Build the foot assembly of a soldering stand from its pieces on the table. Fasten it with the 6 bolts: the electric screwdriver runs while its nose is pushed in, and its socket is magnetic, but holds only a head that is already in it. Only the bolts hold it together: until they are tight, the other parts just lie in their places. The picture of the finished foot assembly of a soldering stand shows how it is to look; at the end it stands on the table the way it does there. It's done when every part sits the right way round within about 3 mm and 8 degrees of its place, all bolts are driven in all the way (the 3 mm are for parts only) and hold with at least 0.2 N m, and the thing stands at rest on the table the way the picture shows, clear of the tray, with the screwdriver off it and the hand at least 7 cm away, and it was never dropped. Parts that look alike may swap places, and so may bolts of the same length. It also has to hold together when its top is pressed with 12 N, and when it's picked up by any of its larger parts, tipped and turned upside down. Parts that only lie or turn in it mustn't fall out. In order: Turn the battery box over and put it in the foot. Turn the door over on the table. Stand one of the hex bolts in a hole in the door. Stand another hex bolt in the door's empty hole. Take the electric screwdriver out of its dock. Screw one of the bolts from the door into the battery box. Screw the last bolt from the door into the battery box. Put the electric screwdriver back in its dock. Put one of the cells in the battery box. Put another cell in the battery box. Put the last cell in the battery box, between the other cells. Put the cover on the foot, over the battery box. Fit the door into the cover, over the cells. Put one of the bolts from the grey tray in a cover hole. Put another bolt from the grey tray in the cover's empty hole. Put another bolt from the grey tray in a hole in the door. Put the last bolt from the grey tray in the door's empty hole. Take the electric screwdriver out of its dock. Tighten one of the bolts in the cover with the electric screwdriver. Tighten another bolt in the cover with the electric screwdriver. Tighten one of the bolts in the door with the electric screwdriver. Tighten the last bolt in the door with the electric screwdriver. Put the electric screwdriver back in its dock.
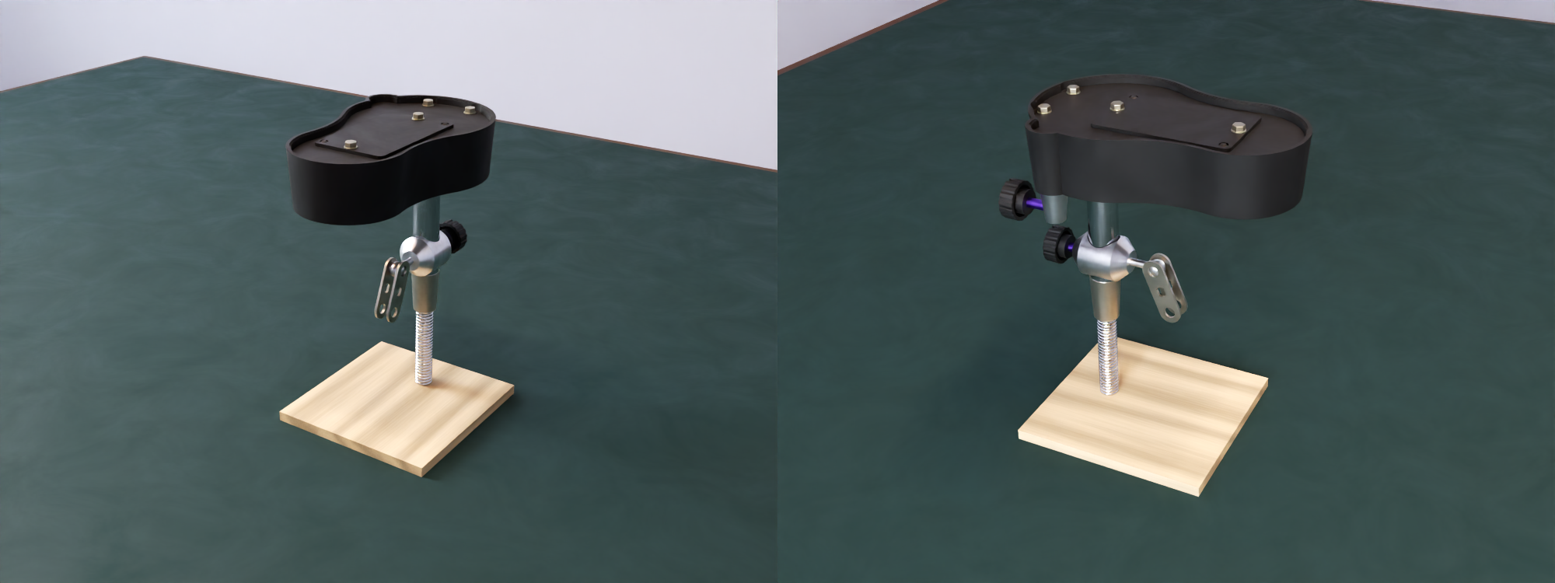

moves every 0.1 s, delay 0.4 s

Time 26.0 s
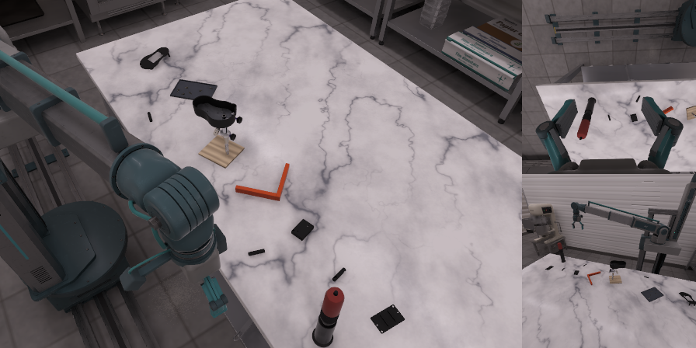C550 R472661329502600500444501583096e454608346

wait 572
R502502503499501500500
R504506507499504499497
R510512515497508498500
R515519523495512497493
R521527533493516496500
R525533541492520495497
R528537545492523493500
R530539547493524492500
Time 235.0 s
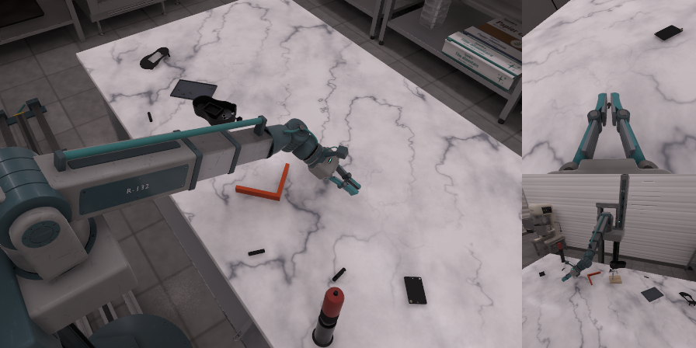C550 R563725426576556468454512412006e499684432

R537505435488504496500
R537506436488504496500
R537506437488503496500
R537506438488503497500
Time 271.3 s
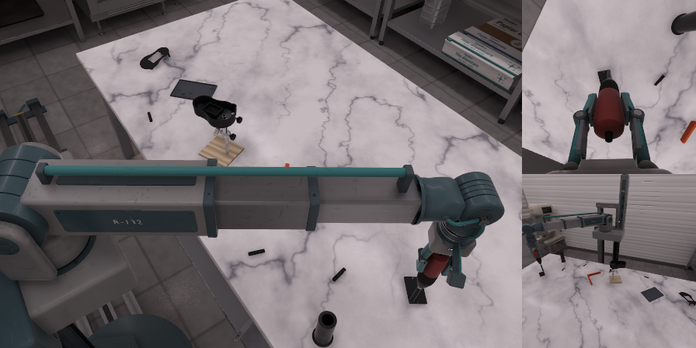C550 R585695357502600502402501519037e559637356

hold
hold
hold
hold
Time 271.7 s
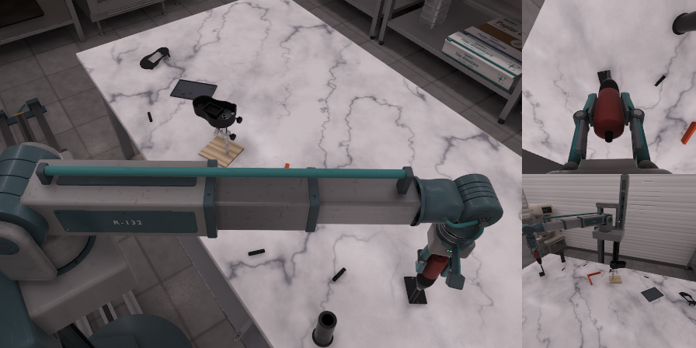C550 R585696357502600502402501519037e559637356

hold
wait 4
R500498500
R500497500
R500494500
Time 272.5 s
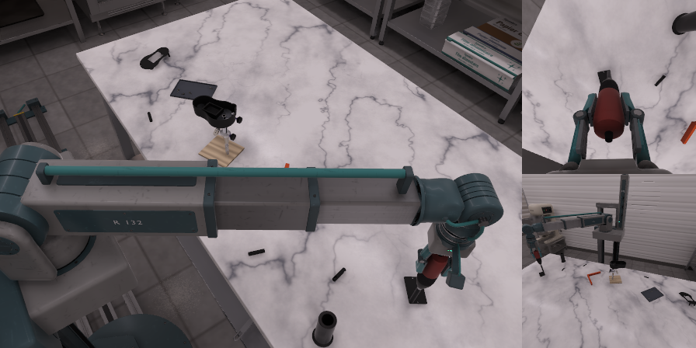C550 R585696357502600502402502519037e559637356

R500491500
R500488500
R499486501
R499485501
R500486502
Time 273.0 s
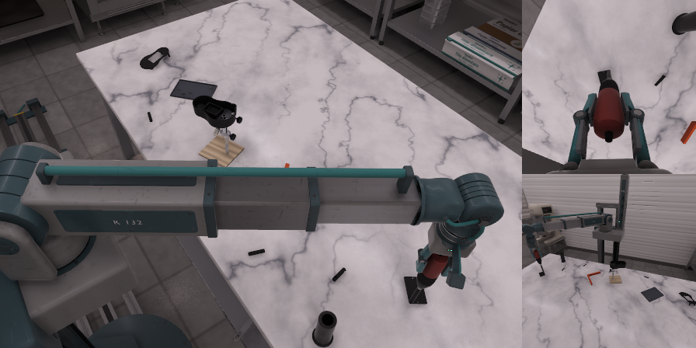C550 R585695357502600502402502519037e559636356

R500489502
R501494502501499500500
hold
hold
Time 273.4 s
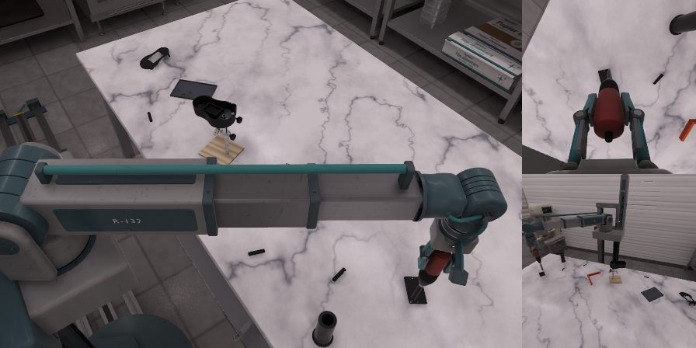C550 R585692357502600502402501519037e559633356

R500500500
hold
hold
hold
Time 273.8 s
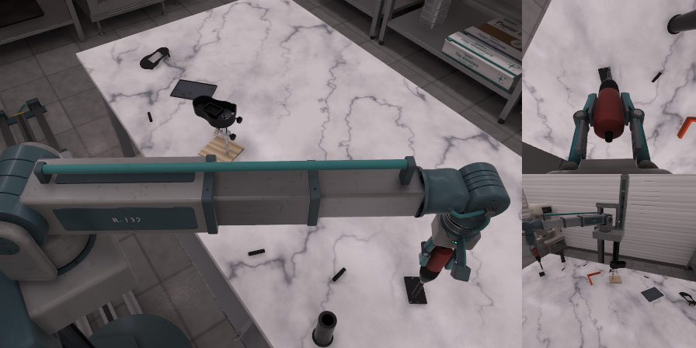C550 R585690357502600503402501518037e559632356

hold
hold
hold
hold
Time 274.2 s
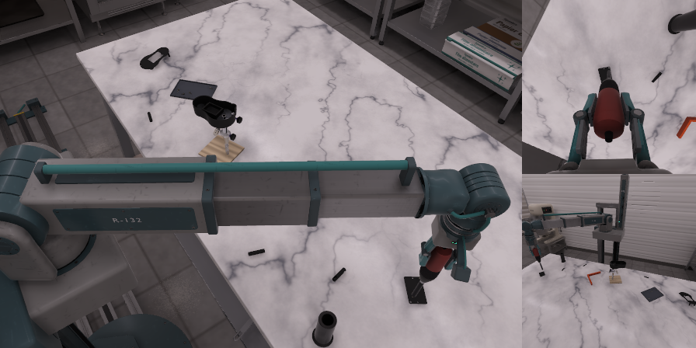C550 R585690357502600503402501518037e559632356

hold
hold
hold
hold
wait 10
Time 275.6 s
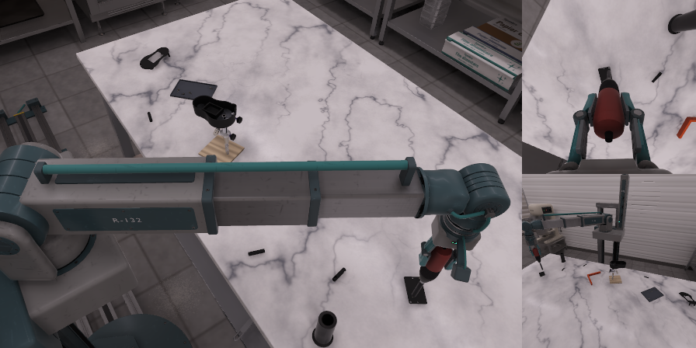C550 R585690357502600503402501518037e559632356

hold
hold
hold
hold
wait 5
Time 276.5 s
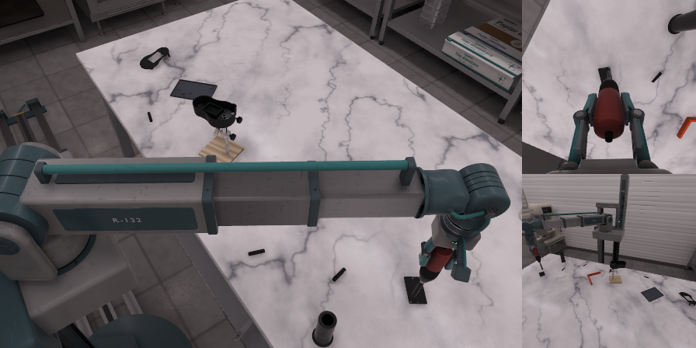C550 R585690357502600503402501518037e559632356

hold
hold
hold
hold
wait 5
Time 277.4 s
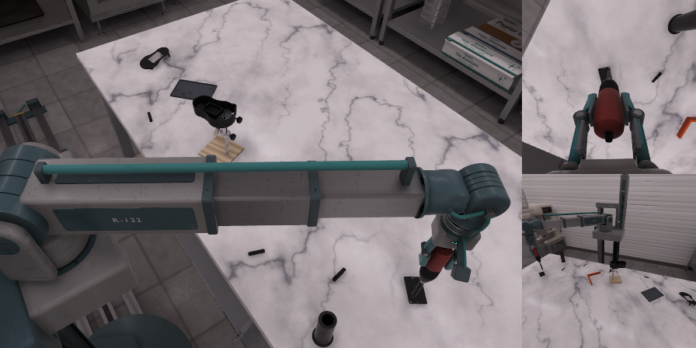C550 R585690357502600503402501518037e559632356

hold
hold
hold
hold
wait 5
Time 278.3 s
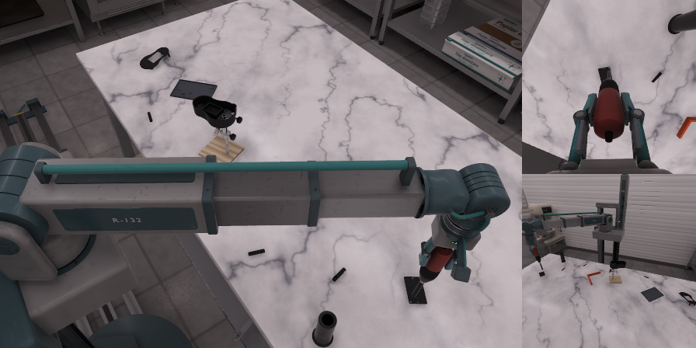C550 R585690357502600503402501518037e559632356

hold
hold
hold
hold
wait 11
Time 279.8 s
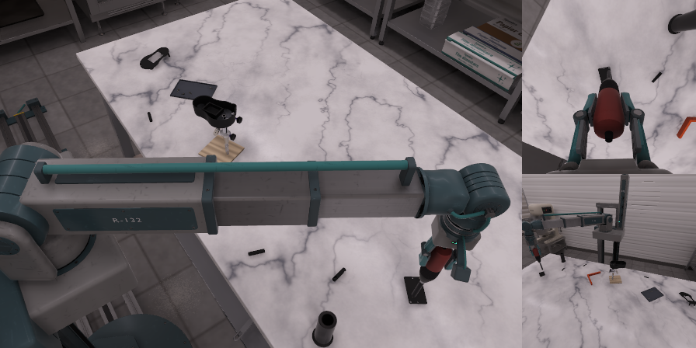C550 R585690357502600503402501518037e559632356

hold
hold
hold
hold
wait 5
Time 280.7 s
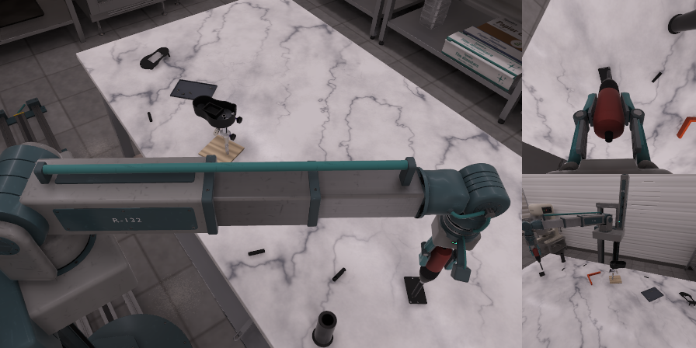C550 R585690357502600503402501518037e559632356

hold
hold
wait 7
R499498501
R495496504
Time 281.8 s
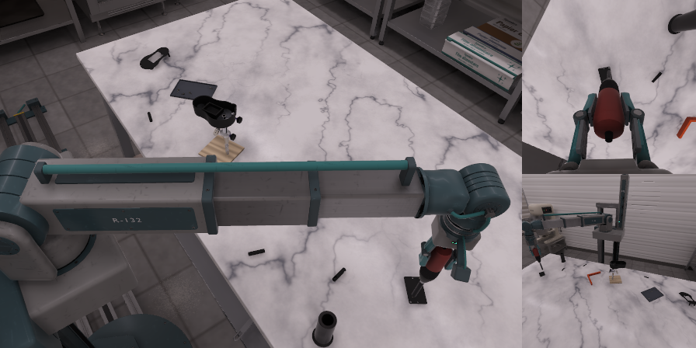C550 R585690357502600503402501518037e559632356

R490494509500499500500
R480490518500497500500
R471487527500495500500
R462484538500493500500
R456483546500492500500
R454481550500491500500
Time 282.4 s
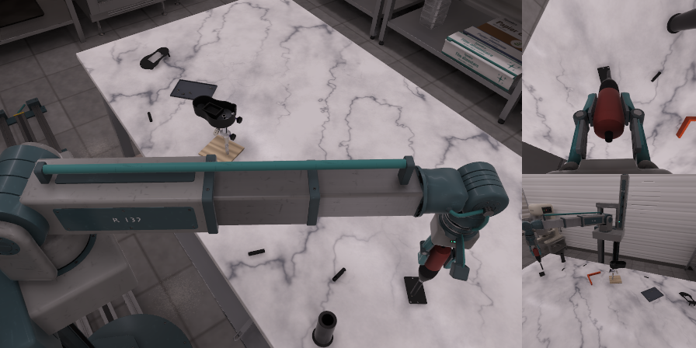C550 R584689359502600503402501518037e557631358

R453479551500491500500
R452477551500491501500
R451477550500490501500
R451478550500490501500
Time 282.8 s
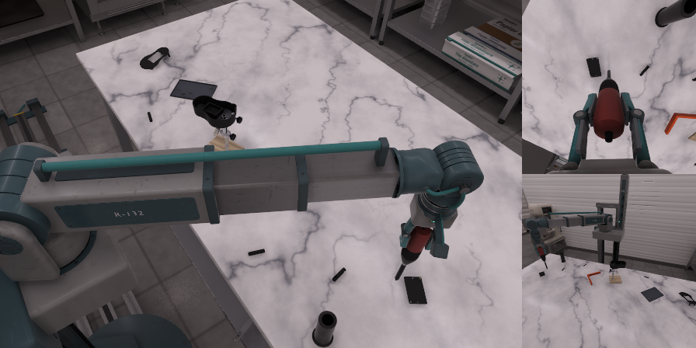C550 R573685370502600503401501511037e545627369

R451478550501489500500
R450479551501489500500
R450479551501488500500
R449478551500488500500
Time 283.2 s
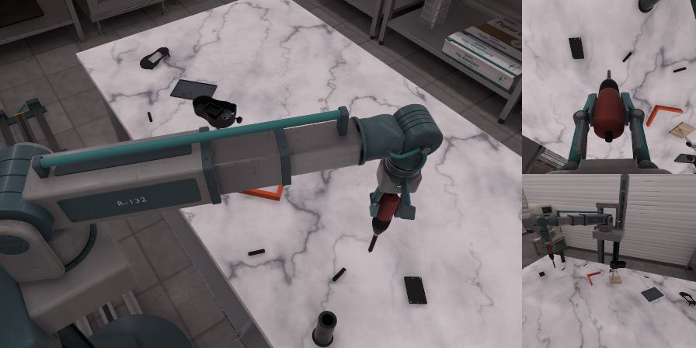C550 R558679386501600502400501501037e531622382

R449477551500487500500
R450477551500487500500
R449479551500487501500
R449480551501486501500
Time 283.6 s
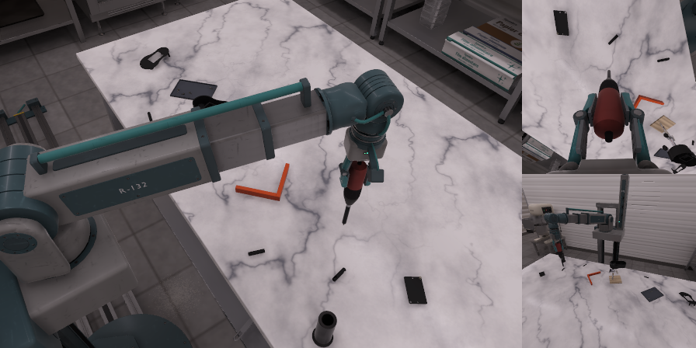C550 R543672402501600503401501489037e517617395

R448481551501486501500
R449481550501486500500
R450480550500486500500
R450479550500486500500
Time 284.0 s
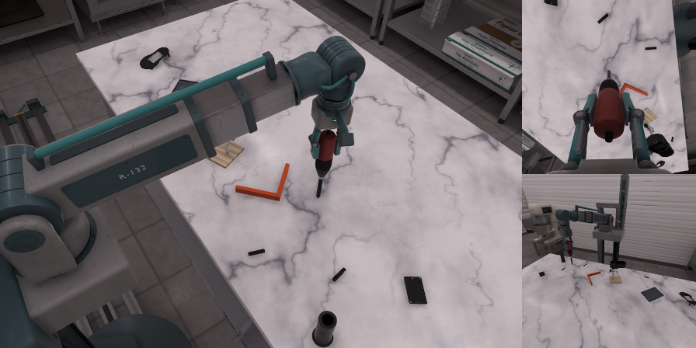C550 R528666417501600502403501475037e504612408

R450477551500485501500
R450477552501485501500
R451477552501485501500
R451478551501485500500
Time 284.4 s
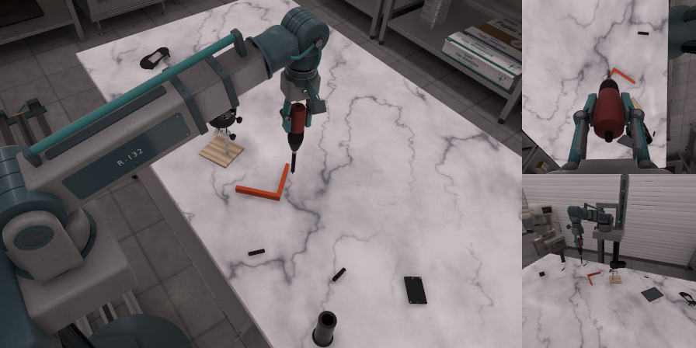C550 R513660433500600502408501461037e490607420

R451479550500485500500
R451481550500485500500
R451482550500485501500
R450485551500485501500
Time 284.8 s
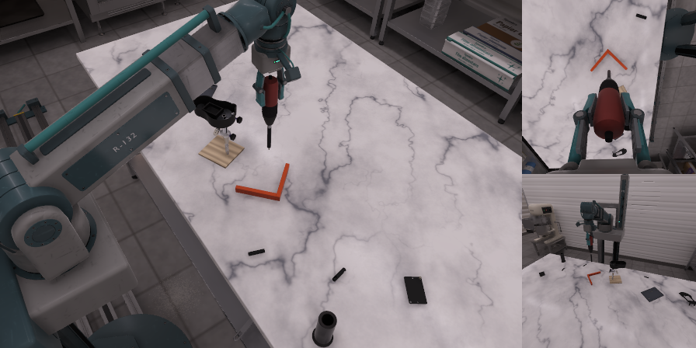C550 R496653451500600503416501445037e478602433

R451488551501485501500
R455493548501487500500
R461499542501489500500
R470506532500492500500
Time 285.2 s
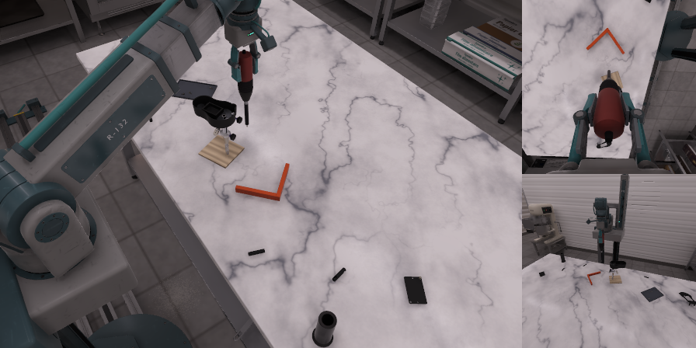C550 R481647466499600502426501433037e466597447

R479513523500494501500
R488518513
R494520505
R498517501
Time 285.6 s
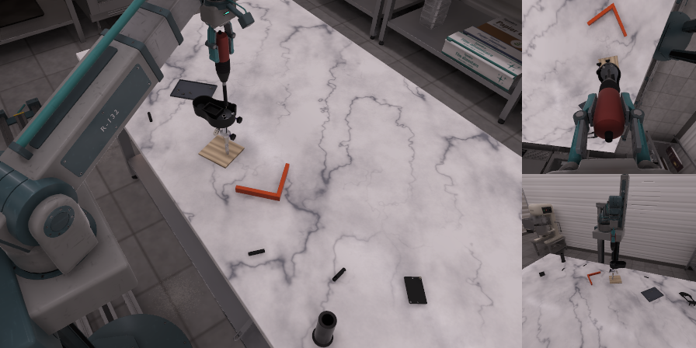C550 R469646479499600502434501425037e456596458

R500513499
hold
hold
R500500500
